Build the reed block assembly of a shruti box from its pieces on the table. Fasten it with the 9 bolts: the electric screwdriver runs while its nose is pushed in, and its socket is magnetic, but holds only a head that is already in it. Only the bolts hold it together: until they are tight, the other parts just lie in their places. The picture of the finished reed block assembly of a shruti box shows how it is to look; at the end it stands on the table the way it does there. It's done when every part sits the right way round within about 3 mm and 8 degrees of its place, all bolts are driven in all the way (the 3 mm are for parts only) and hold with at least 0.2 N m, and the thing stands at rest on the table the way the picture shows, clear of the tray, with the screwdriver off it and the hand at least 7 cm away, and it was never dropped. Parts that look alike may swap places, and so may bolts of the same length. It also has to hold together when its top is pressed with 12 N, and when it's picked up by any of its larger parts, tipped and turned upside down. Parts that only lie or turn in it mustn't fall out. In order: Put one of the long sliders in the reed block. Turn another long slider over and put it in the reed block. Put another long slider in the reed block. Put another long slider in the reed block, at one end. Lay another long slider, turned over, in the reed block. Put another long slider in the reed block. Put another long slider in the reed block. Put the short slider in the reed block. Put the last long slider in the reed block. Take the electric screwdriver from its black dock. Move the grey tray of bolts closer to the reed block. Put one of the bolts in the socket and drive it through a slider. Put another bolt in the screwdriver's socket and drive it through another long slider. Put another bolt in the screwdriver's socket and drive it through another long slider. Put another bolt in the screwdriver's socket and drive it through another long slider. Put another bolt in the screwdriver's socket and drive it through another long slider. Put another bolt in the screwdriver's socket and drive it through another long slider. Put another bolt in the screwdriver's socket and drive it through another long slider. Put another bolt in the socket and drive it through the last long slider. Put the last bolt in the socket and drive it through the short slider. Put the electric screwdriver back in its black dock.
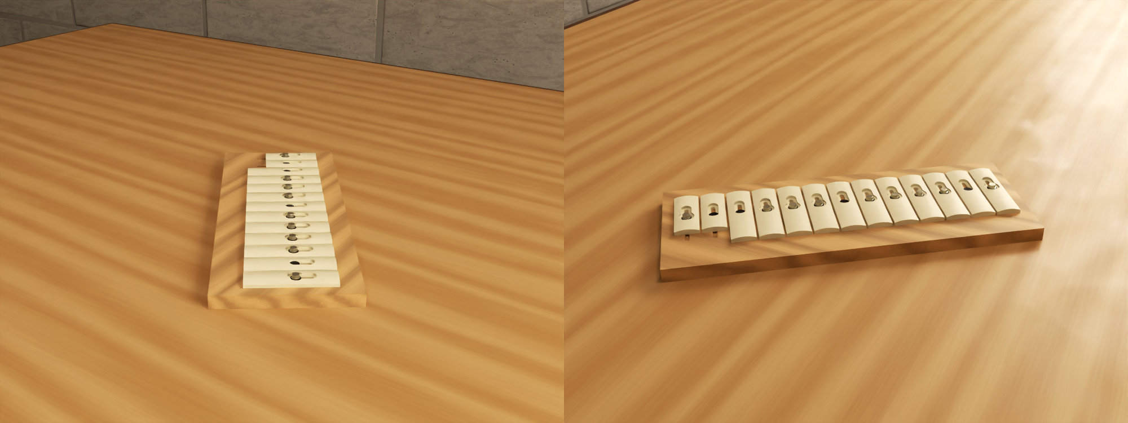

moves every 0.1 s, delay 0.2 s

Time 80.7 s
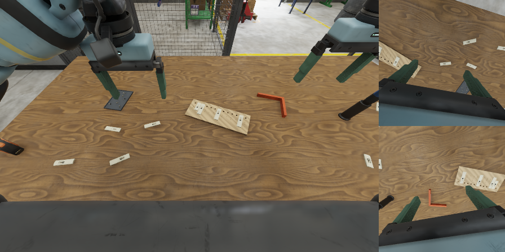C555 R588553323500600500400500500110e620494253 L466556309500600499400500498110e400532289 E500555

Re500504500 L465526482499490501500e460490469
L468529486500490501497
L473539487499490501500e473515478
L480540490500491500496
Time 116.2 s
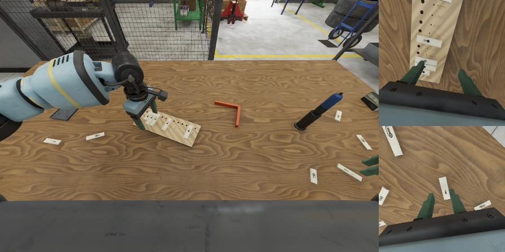C555 R651610280501600500429500429037e645535205 L458602326501600500462500408082e392547285 E500555

R497517500500500500507
R499513500
R500511499
R500507499
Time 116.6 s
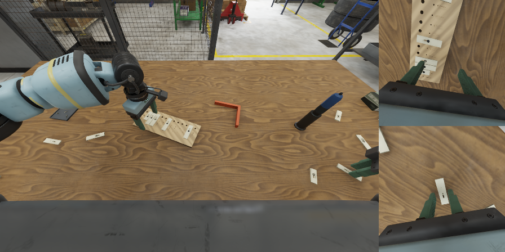C555 R648619280500600500429500429030e645536208 L458602326501600500462500408082e392547285 E500555

hold
R500500500500500500486
hold
hold
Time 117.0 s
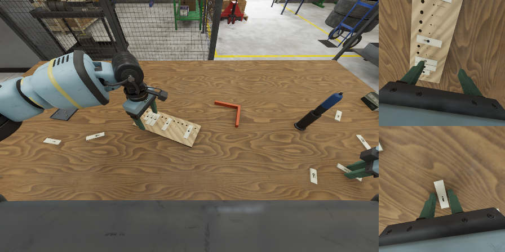C555 R648621279500600500429500429030e645537208 L458602326501600500462500408082e392547285 E500555

hold
R500500500500500500496
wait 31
R500494500 L504499497498499495504
R500482500 L511496491494496484500
R498468499499501501500e499499490 L516494487491493476500
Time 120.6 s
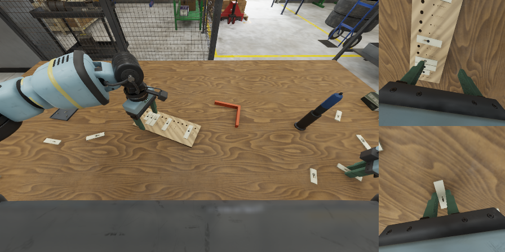C555 R648621279500600500429500429020e645537208 L458602325501600500462500408082e392547285 E500555

R494459498497503504500 L518493485490493472500e479515482
R490455499494504507500 L519492485491493471500
R487453500492505508500 L520491486492492470500
R484452501492505508500 L520492486492492469500
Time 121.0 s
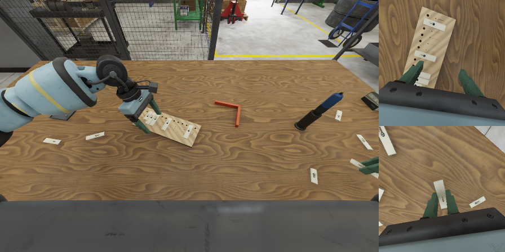C555 R647606279496600497427495432020e645536205 L465598320537592489471500404086e385552279 E500555

R484451502492505509500 L519489486493493469500
R482452503492506510500 L518488486494493470504
R478454503492506510500 L519488487495492470500
R472457503492506510500 L518489488496492469500
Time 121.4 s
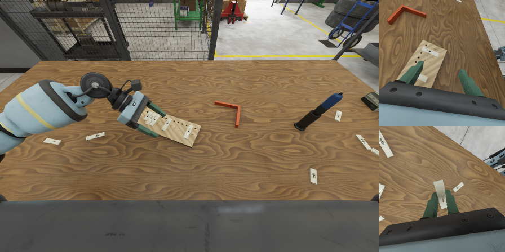C555 R640584279483598487424478439020e645535209 L474594314576564486482500402086e377562269 E500555

R465463505492507511500 L516489488498493469500e496531473
R459469507492507512500 L515489489499493470500
R454477509492506512500 L516490491499493473500
R450484511493506512500 L518492492499495479503
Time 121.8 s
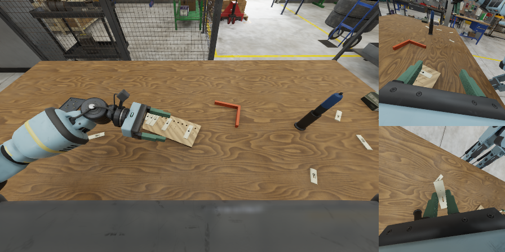C555 R624565281464590478423457452020e645536220 L482588308598518496496500400090e374578254 E500555

R446491511494506512500 L520495495
R445496509495506511500 L518498497500499497496
R447498507495506511500 L510499499
R448499507495506511500e498501512
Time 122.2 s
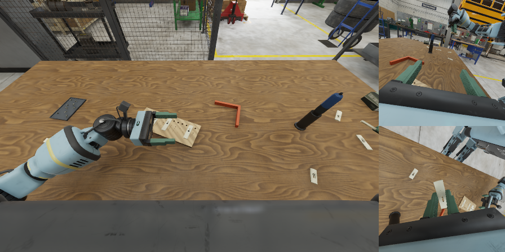C555 R604560285449582473427443462020e644538226 L489585306600499501501500400091e378587251 E500555

R449499509496506511500
R449499510496506511500
R449498509496506511500
R447496510497506511500e495503518
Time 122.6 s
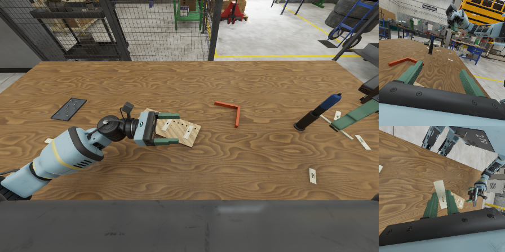C555 R581560289435571473435429473020e643540233 L490586306600498501501500400089e379588252 E500555

R446496511497506511500
R445496512497506511500
R445497513497506511500
R447499513498506511500e489508525
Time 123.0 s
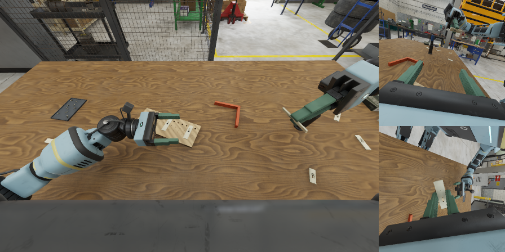C555 R558559293422558475445418482020e641542241 L490586306600499501501500400089e379588252 E500555

R447501512498506511500
R449503512498507511500
R449505513498507512500
R451510513498507513500e483517523
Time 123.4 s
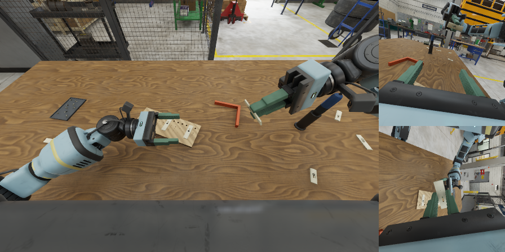C555 R534557298412543479458410490020e635545253 L490586306600499501501500400089e379588252 E500555

R453516512499507513500
R458524510499507513500
R465532508499507513500
R473538506500507513500
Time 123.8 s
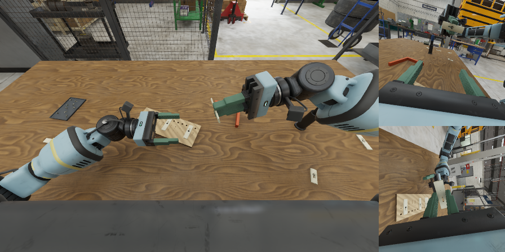C555 R511564303403523487478403497020e626557265 L490585306600499501501500400089e379588252 E500555

R478542503500507512500
R483540502500506510500
R486534503500505508500e482543486
R491523504500503505500
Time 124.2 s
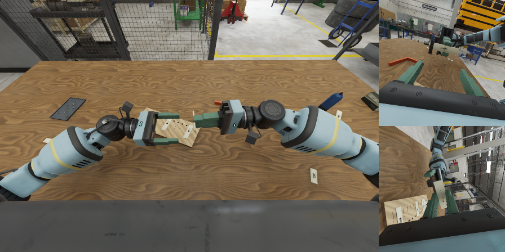C555 R501579304400507495494400499020e620572264 L490585306600499501501500400089e379587252 E500555

R496510502
R499502500500501500500
hold
hold
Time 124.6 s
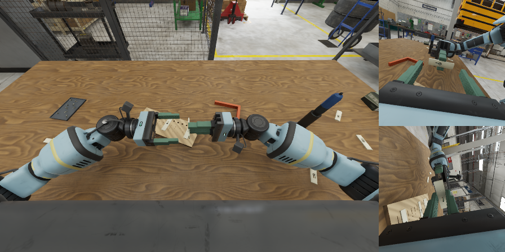C555 R498587306400500499500400499020e614585260 L490586306600499501501500400089e379588252 E500555

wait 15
L503501500500500499500
L511502500500501496500
L516502500500501495503
L515502499501501497500
